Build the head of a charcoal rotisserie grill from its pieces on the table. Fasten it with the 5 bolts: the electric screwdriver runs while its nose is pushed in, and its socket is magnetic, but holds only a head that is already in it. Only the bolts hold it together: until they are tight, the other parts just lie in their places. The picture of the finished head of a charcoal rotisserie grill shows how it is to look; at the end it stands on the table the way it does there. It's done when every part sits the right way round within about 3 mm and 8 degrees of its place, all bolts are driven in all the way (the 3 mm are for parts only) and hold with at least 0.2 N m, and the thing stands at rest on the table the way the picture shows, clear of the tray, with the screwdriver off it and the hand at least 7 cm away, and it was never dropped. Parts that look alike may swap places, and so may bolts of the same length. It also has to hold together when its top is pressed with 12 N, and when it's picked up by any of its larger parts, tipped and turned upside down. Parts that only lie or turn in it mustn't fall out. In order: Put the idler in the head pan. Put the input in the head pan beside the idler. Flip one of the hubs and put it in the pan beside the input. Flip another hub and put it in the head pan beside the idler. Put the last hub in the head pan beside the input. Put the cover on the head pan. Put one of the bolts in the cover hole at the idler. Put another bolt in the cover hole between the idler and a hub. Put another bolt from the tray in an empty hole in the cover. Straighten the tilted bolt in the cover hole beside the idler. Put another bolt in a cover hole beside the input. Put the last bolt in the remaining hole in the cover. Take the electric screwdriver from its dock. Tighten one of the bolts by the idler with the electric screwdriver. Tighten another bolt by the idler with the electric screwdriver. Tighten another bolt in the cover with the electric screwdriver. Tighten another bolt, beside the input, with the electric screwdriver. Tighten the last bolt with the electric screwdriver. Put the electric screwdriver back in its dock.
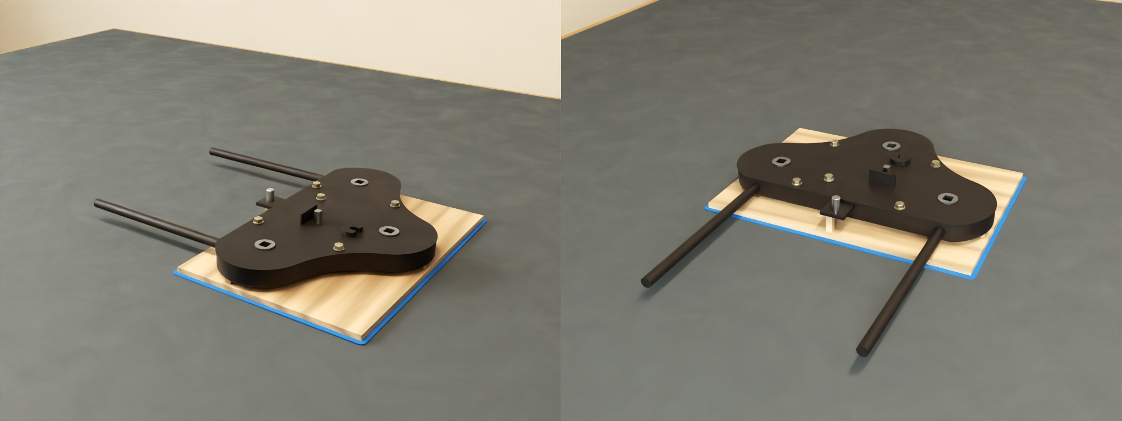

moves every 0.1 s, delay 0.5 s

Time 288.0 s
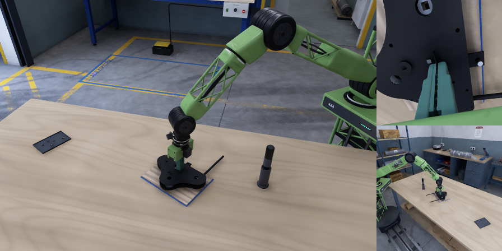C535 R490723481495600494563507578001e573583517

R500502500503500497500
R500502500504500497500
R500502500503500498500
R500501499
R500502500
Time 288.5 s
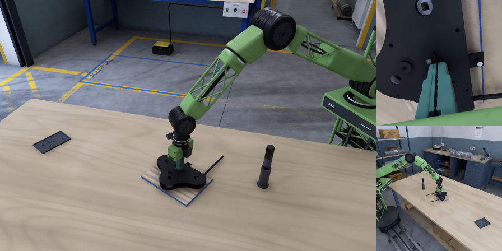C535 R490723482496600495563507578001e573583517

hold
R500501500500500500500
hold
hold
